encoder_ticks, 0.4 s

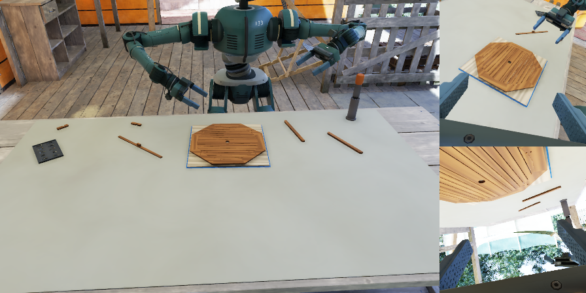R joints 60 82 -75 113 -39 41 -75, 424 -220 166, 27 84 -47, -95 30 -1, 110. L joints 75 83 -66 115 -43 53 -52, 423 220 296, 27 -84 -47, -95 -31 1, 110. Torso joints 338. Base. Camera 1730 -190 793, -83 3 -55, 5 100 -1
2734,2977,1196,3336,1602,2514,1197,110,2897,2996,1300,3362,1562,2656,1454,110,338,0,0,2048

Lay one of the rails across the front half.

2734,2978,1197,3336,1604,2514,1195,110,2897,2997,1300,3363,1563,2656,1454,110,338,68,-61,2048
